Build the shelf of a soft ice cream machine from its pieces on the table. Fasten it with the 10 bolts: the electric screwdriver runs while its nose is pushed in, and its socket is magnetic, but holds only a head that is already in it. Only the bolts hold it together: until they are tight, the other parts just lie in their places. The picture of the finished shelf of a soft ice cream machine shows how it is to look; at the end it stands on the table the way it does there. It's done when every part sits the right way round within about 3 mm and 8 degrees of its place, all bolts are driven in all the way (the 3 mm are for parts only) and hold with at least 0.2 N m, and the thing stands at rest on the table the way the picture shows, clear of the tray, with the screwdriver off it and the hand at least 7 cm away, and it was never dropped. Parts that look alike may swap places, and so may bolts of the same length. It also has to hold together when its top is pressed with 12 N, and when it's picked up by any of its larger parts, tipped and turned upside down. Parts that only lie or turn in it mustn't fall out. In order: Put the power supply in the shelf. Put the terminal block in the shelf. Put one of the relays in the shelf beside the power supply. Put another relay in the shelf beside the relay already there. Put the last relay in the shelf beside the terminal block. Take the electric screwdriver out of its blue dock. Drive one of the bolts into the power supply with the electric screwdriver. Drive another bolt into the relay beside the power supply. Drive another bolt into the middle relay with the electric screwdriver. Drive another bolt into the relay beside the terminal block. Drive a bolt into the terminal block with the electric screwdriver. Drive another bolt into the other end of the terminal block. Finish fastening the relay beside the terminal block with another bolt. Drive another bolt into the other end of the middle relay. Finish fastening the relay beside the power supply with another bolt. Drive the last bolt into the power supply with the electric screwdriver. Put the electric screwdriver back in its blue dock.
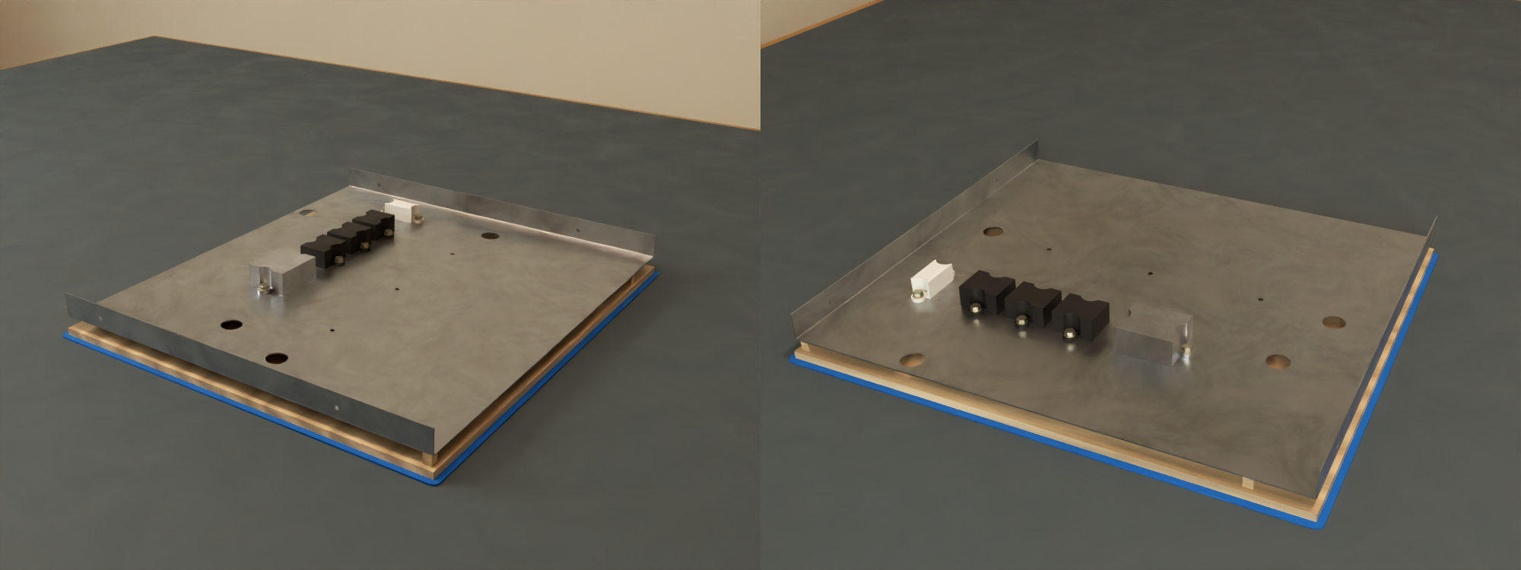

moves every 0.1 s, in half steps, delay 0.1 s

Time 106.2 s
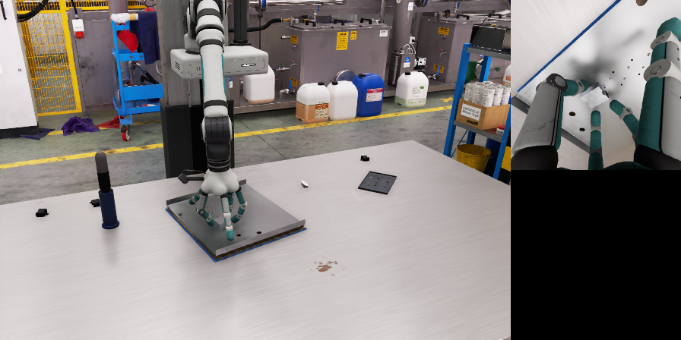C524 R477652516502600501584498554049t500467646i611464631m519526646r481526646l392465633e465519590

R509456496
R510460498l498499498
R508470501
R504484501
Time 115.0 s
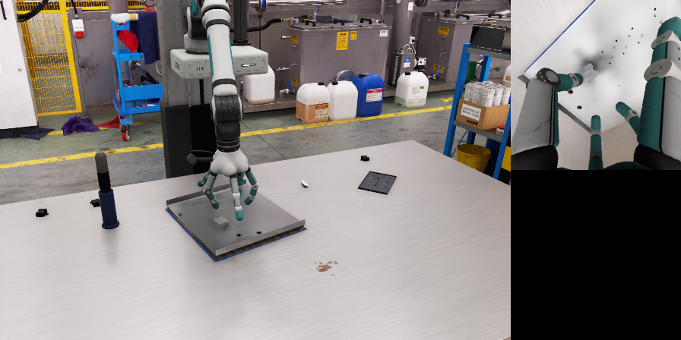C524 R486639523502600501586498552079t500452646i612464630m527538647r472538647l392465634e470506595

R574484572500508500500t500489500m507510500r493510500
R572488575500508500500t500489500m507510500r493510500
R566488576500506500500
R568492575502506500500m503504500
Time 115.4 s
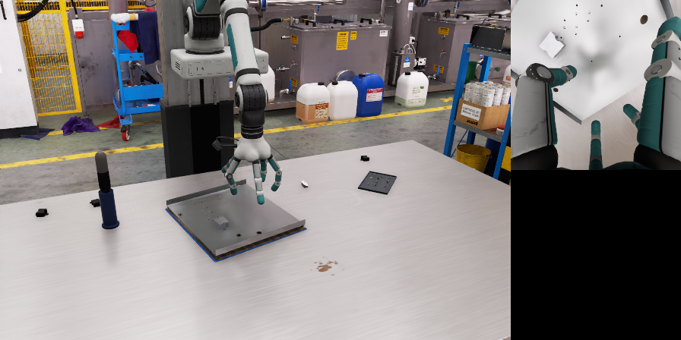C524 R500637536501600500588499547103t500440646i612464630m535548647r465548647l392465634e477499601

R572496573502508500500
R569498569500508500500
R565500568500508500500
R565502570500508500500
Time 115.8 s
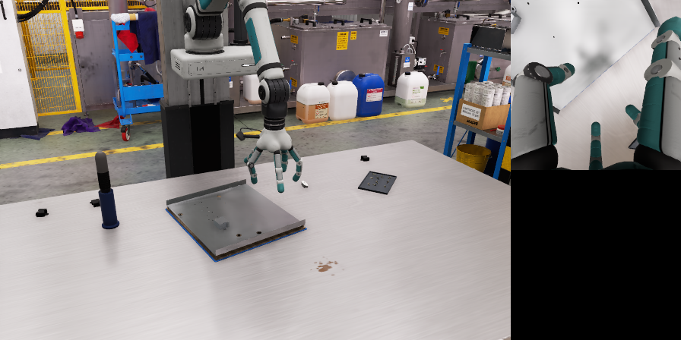C524 R515636551501600500591499542109t500438646i612464630m536551647r463550647l392465634e485494607

R568504575502508500500
R572506575502506500500
R572508573500506500500
R571514571500508500500
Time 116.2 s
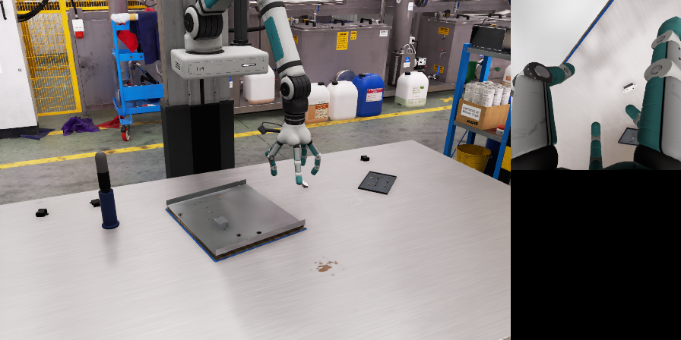C524 R531638567500600500593499537109t500438646i612464630m537551647r463550647l392465634e495492614

R569516569500508500500
R564522564500506500500
R554528555500506498500
R537524538
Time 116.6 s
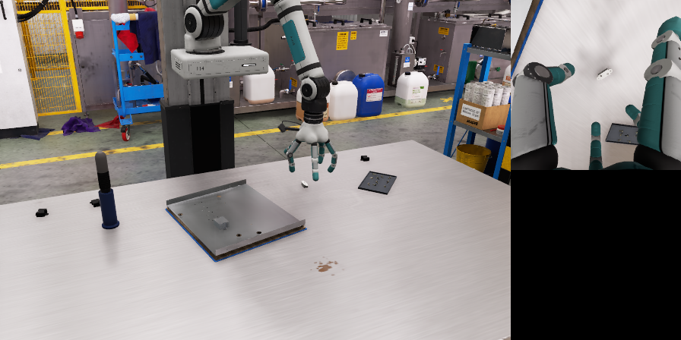C524 R546642581500600500595500532109t500438646i612464630m537551647r463550647l392465634e505494621

R520516523502502498500
R508508511502502500500
hold
hold
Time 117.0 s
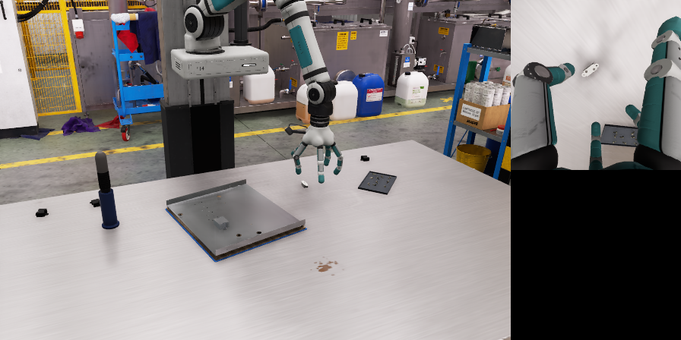C524 R550646585500600501595500530109t500438646i612464630m537551647r463550647l392465634e510497623

hold
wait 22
R505502505
R514510512
R518522519
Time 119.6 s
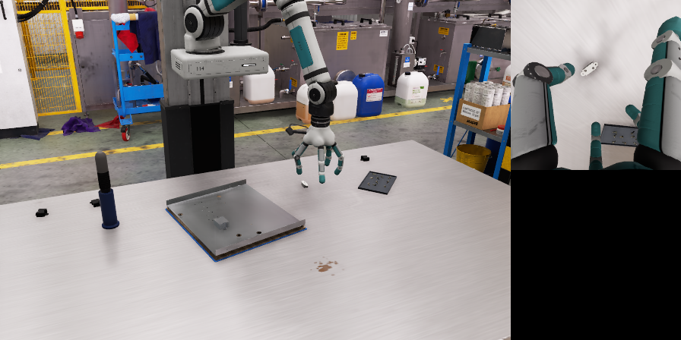C524 R551646585500600501595500530109t500438646i612464630m537551647r463550647l392465634e510498623

R516532522
R511534516
R506532511
R501524506
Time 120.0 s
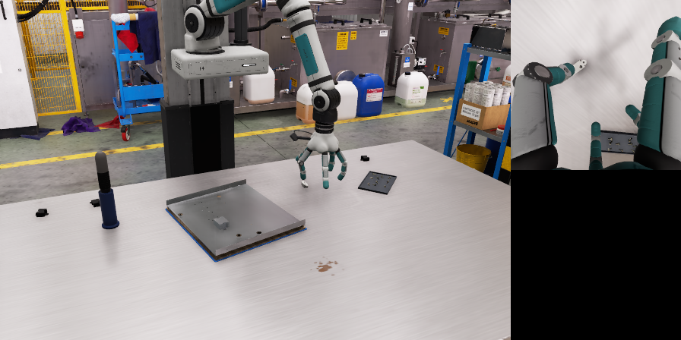C524 R555653589500600501595500530109t500438646i612464630m537551647r463550647l392465634e514503623

R499518504
R498508500
R496504501
R494500499
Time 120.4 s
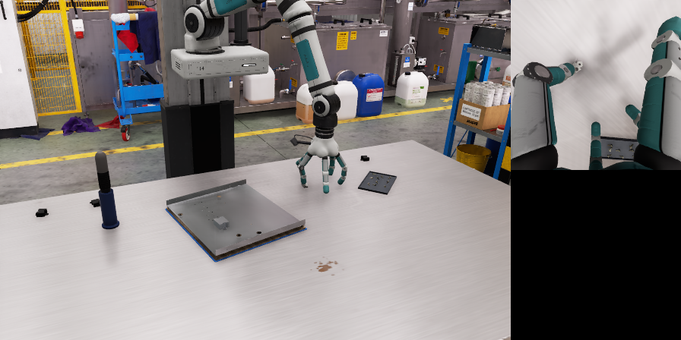C524 R555657589500600500595500530109t500438646i612464630m537551647r463550647l392465634e515506623

R490500500t500499501
R488500500
R489502498
R489504498500500498500t500499500
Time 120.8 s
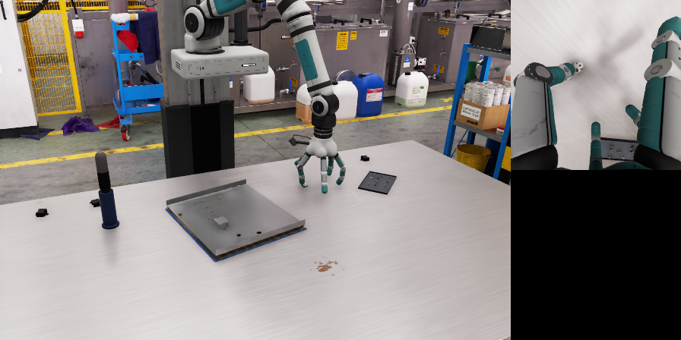C524 R553657589500600500595500530109t500437647i612464630m537551647r463550647l392465634e515506622

R490504500
R492502499
R491502497
R489500498t500502500
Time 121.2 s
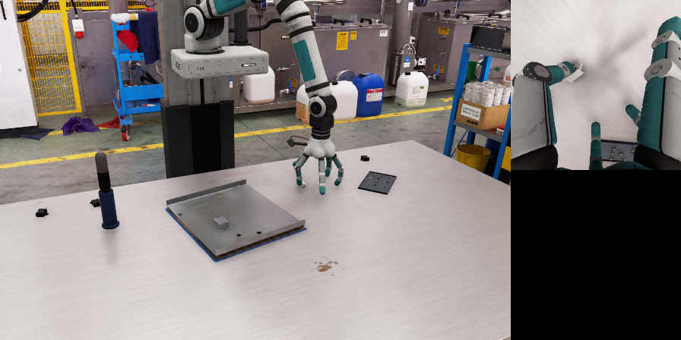C524 R552657588500600500595500530110t500435647i612464630m537551647r463550647l392465634e514506622

R487498498
R486490498t500502500
R485480497t500501500
R487474496
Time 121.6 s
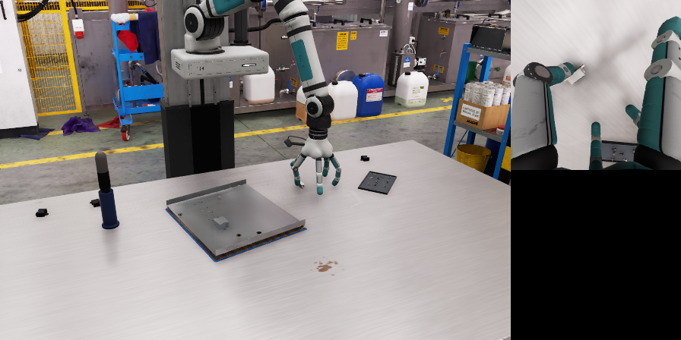C524 R550657588500600500595500530109t500437647i612464630m537551647r463550647l392465634e513505621

R491472497
R495466495
R494460489
R491460483
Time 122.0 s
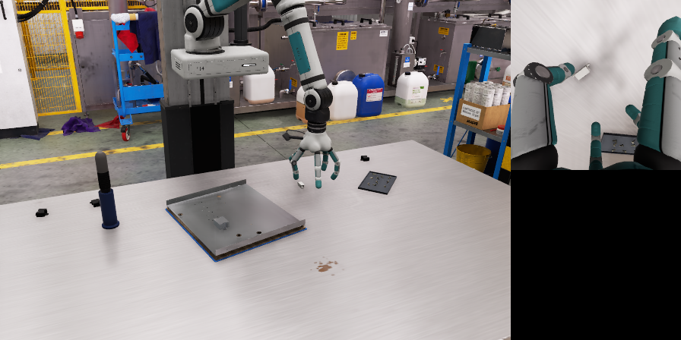C524 R548649586500600500595500530109t500437647i612463630m537551647r463550647l392465634e510499622

R491462481
R494474487
hold
R498496500
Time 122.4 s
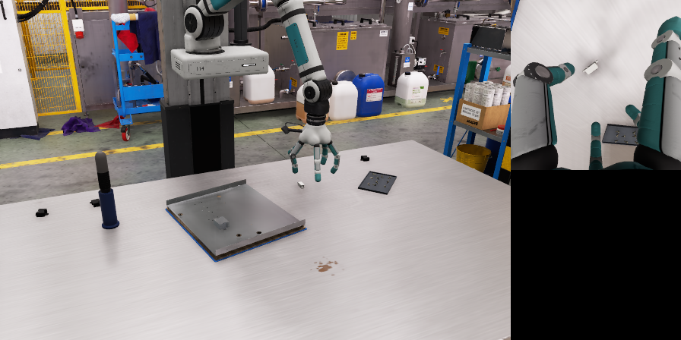C524 R547644583501600500595499530109t500437647i612463630m537551647r463550647l392465634e508495622

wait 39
R500500502
R508506509
R515514518
R514526522500498500500
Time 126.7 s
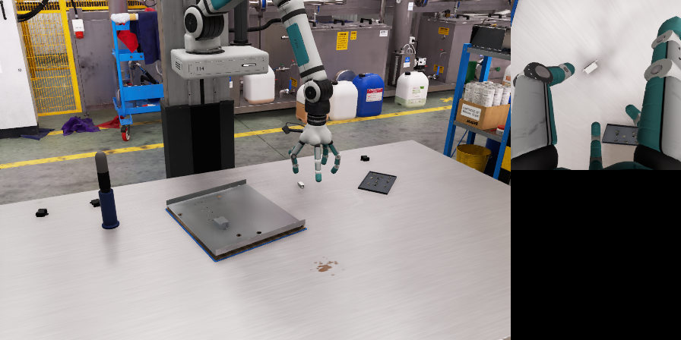C524 R548644584500600500595500530109t500437647i612463630m537551647r463550647l392465634e508496622

R512536520
R509538517
R506532511
R501524506
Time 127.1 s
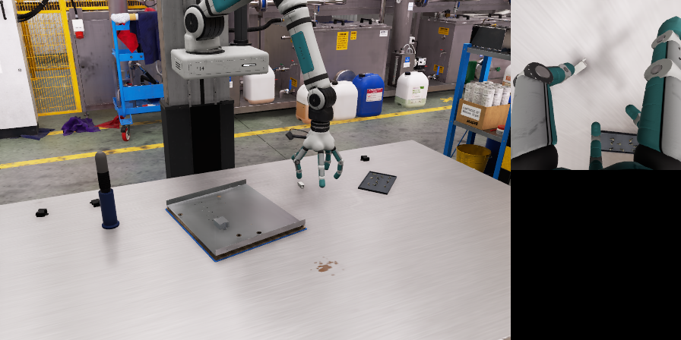C524 R552653588500600500595500531109t500437647i612463630m537551647r463550647l392465634e513503622

R498516502
R498508500
R498502500
R496498501
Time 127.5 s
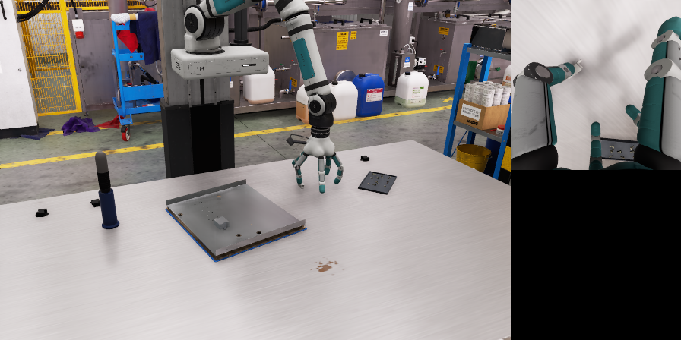C524 R552656588500600500595500531109t500437647i612463630m537551647r463550647l392465634e514505622

R492498499
R489500498t500499500
R489500498
R492500499
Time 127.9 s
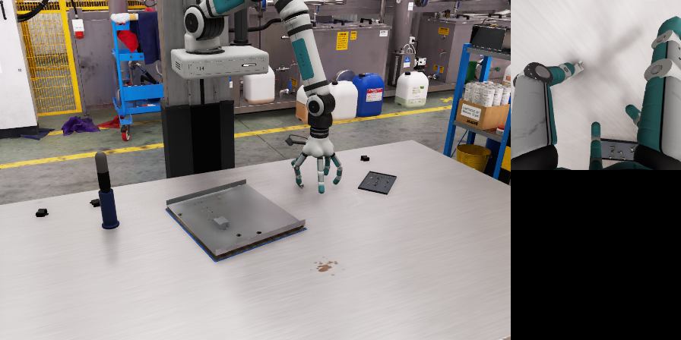C524 R551656588500600500595500531109t500437647i612463630m537551647r463550647l392465634e513504621

R492500499
R490500500
R489500498
R489500498t500501500
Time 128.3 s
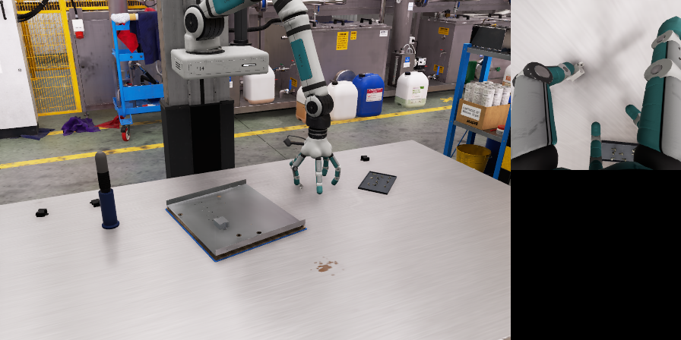C524 R549657588500600500595500531110t500436647i612463630m537551647r463550647l392465634e513504621

R488498500
R486490500
R488480500
R492472499
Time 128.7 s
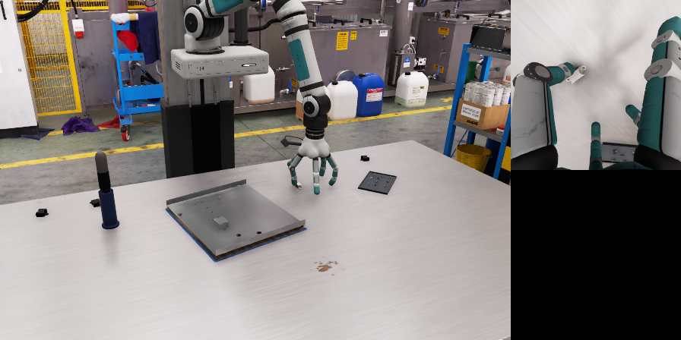C524 R547656587500600500595500531109t500437647i612463630m537551647r463550647l392465634e511502621

R494470501t500501500i501500499m499498500r501499500l495498495
R496474499t500505500m497496500r503496500
R496482499t500508500m495493500r505493500
R491482497t500510500m494491500r506491500
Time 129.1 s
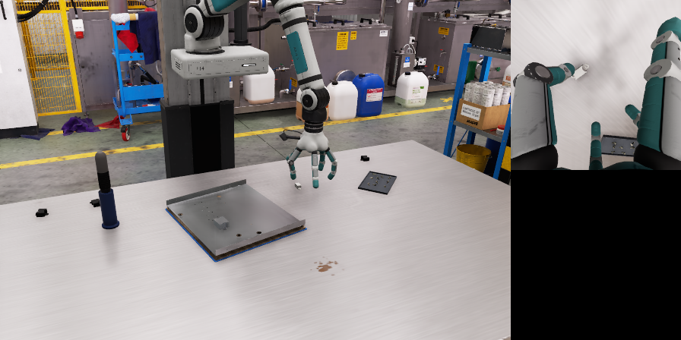C524 R546650587500600500595500531104t500440647i611464631m535548647r465548647l391465633e510498622

R487480496t500511500m493491500r507491500
R484480493t500511500m493491500r507490500
R484484489t500511500m493491500r507490500
R482490489t500511500m493490500r507490500
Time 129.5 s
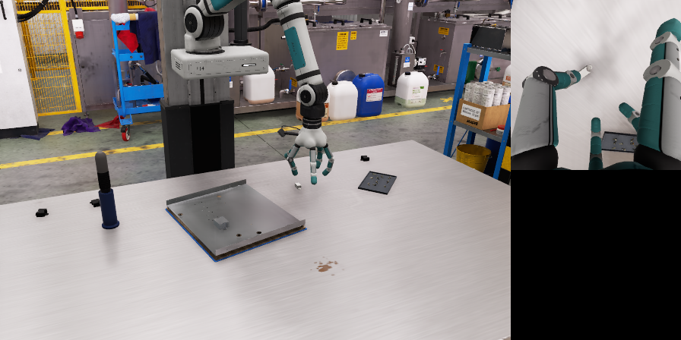C524 R544647586500600500595500531077t500454647i611464631m527538647r473537647l391465632e507495621

R480494489t500504499m498497499r502497499l497499497
R478496488t500515495i499500500m492488496r508489496l499500499
R479498487t500527488i497501502m486480490r515480490l501500501
R484500491t500533483i495502504m482475486r518475486l504501503
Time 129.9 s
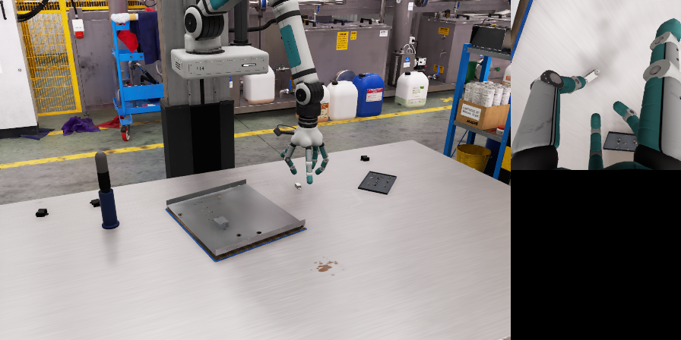C524 R540646583500600500595500531050t500468644i609465633m520527645r480527644l391465633e505495620

R489502494t500522489i496501504m487482490r513482490l505501504
Rt500479511i510497491m510514508r490514508l495498495
R496500501i510497491m513519511
Ri507498494m512518509l494498494
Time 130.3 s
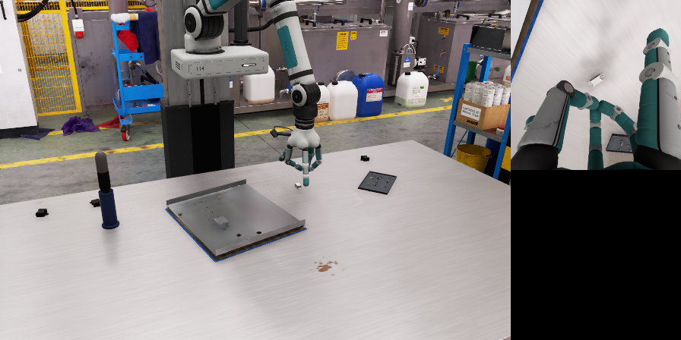C524 R538647582500600500595500531024t500480641i608465634m512516641r488516641l393465634e504495619

Rt500492502i503499497
Rr498503501l498499498
hold
Rt500499500
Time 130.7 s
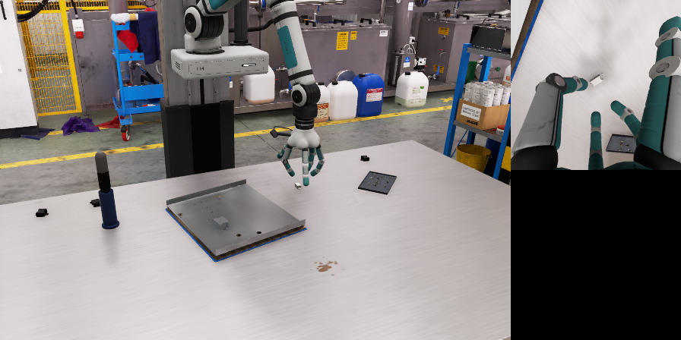C524 R538647582500600500595500531053t500465646i612464629m520528646r480528646l392465634e504495619

hold
Rl494498494
hold
Rl496499496
Rl496499496
hold
Rl496499496
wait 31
R496500503
R491506504
R487518506
R483530507
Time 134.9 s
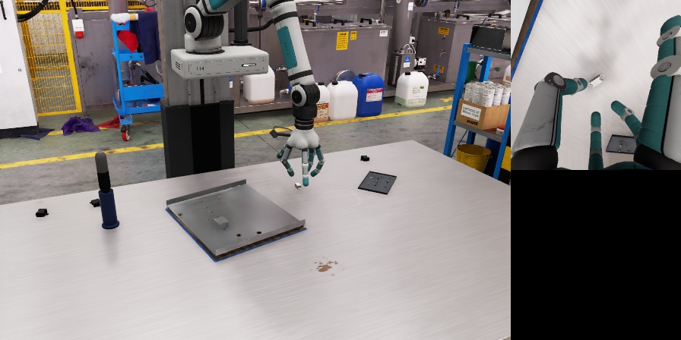C524 R538647582500600500595500531054t500465647i613464629m520528646r479528646l391464633e504495619

R485536505
R491532504
R496526503
R500518502498500500500
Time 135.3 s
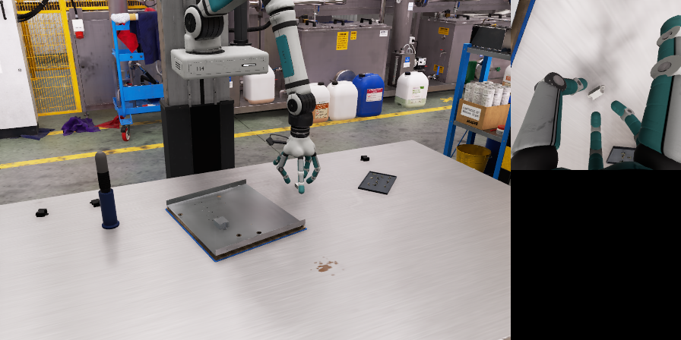C524 R535655583500600500595500531054t500465647i613464629m520528646r479528646l391464633e505500616

R500512502
R498506500
R498502500
hold
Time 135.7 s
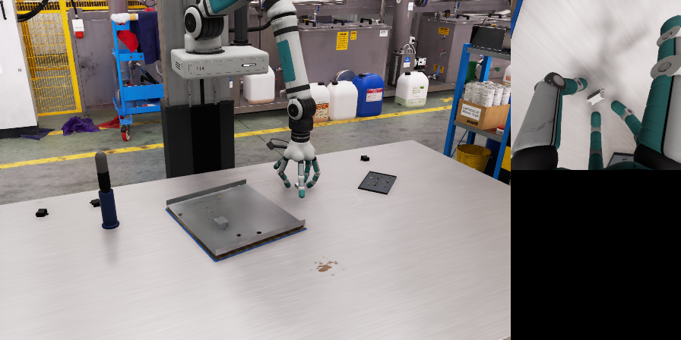C524 R535658583500600500595500531054t500465647i613464629m520528646r479528646l391464633e507503616

hold
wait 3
R498500500
R498502502t500501500r501499500
R498502502t500505500m498497500r503496500
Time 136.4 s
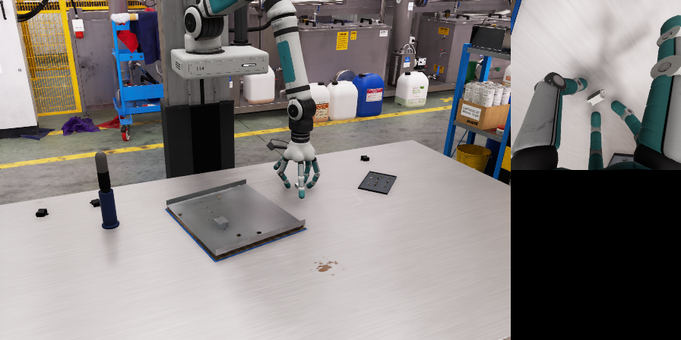C524 R535658583500600500595500531054t500465647i613464629m520528646r480528646l391464633e507503616

R498500502
Rt500505500m498497500r503496500
Rt500505500m498497500r503496500
Rt500505500m498497500r503496500
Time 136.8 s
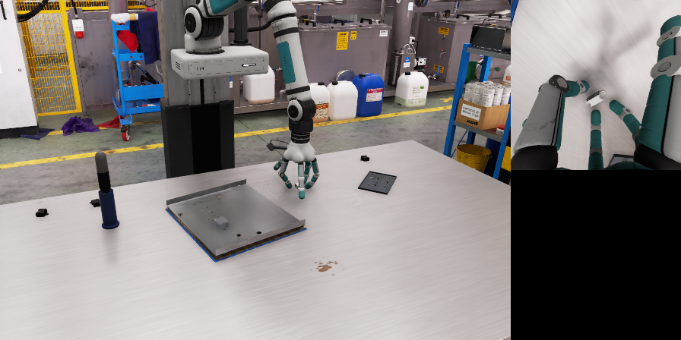C524 R535659583500600500595500531043t500471647i613464629m518525646r483524647l391464633e507503616

Rt500505500m498497500r503496500
Rt500505500m498497500r503496500
Rt500505500m498497500r503496500
Rt500505500m498497500r503496500
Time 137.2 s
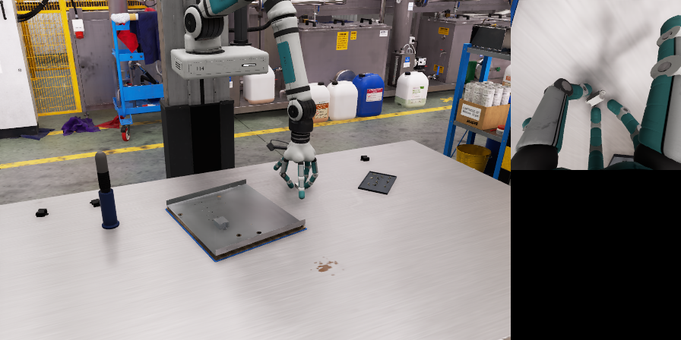C524 R535659583500600500595500531034t500477647i613464629m516522646r486520647l391464633e507503616

R498500500t500505500m498497500r503496500
Rt500505500m498497500r503496500
Rt500505500m498497500r503496500
R496502501t500505500m498497500r503496500
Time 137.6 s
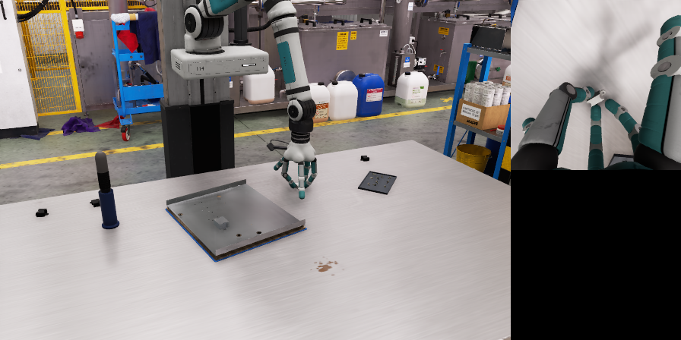C524 R536659583500600500595500531023t500483647i613464629m514519646r489515647l391464633e507504616

Rt500505500m498496500r503496500
Rt500505500m497496500r503496500
Rt500500499m497496500r500499500
Rt500499499m497496500
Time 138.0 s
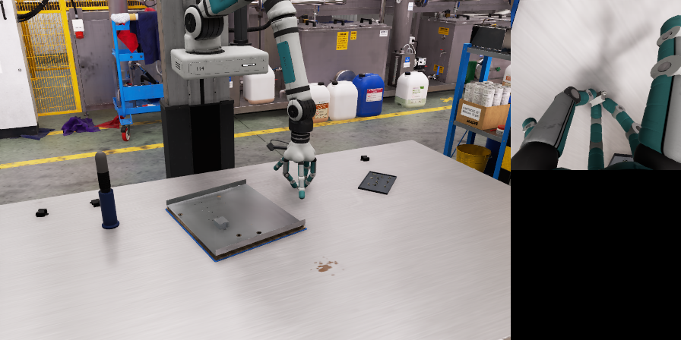C524 R536659583500600499595500531015t500487647i613464629m511515647r492513647l391464633e507503616

R498504502m497496500
Rm497496500
Rt500503499m499499499r501498499
Rt500508496i496501503m497496497r505494497l498500499
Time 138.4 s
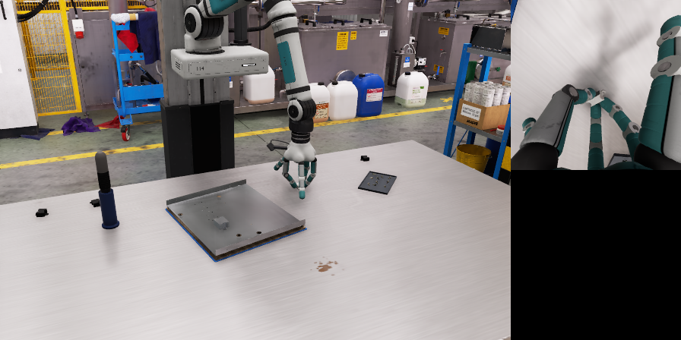C524 R536659583500600500595500531013t500485647i613464629m509512647r491512647l391464633e507504616

R496504501t500513493i494502505m494492494r507490494l502501501
Rt500514492i494502505m493490493r507489493l505502504
Ri494502505l506502505
Ri494502505l506502505
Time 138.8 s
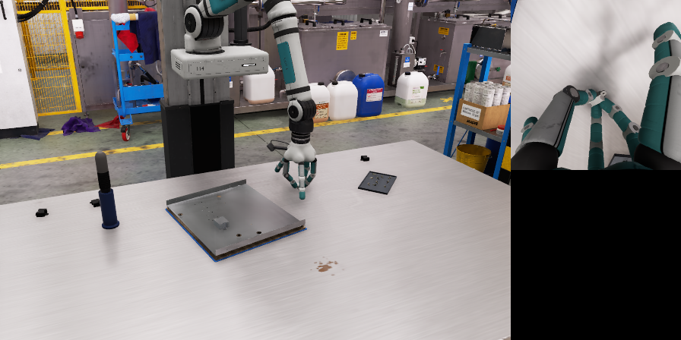C524 R536659583500600499595500531010t500488646i606466634m508511646r493511646l394466635e507504615

Ri494502504l506502504
Ri494502504m495491494l506502504
Ri494502504r505489493l506502504
R494498503i493502504l506502504
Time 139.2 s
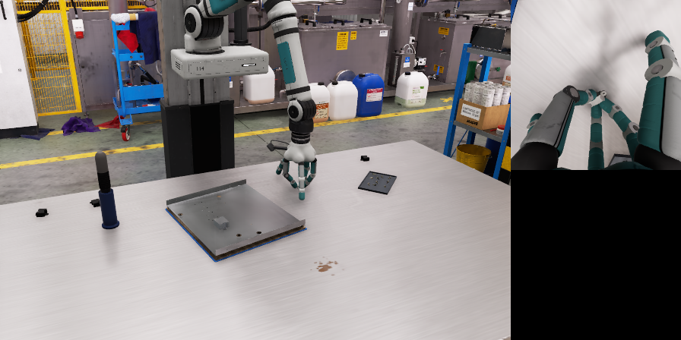C524 R536659583500600499595500531010t500488646i600468639m508511646r493511646l401468640e507504615

R494490501500502500500i493502504r505489494
R481476493500510500500i493502504
R460460483500518500500i495502503
R438456472500528500500i496501502
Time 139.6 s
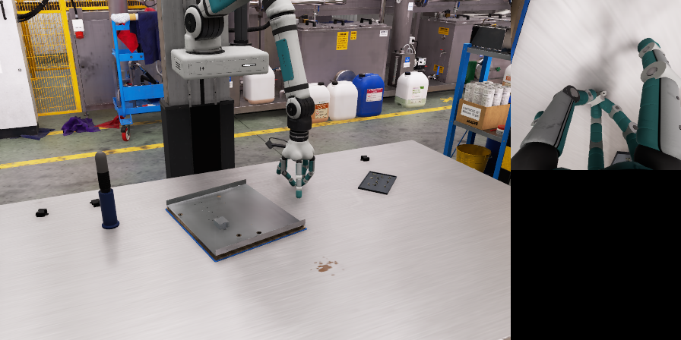C524 R533656582500600500597500526010t500488646i592470644m508511645r493511646l406470643e506502616

R421462465500536500500
R410472461500542500500r504489493
R405480458500544500500m496491495
R403484454500544500500
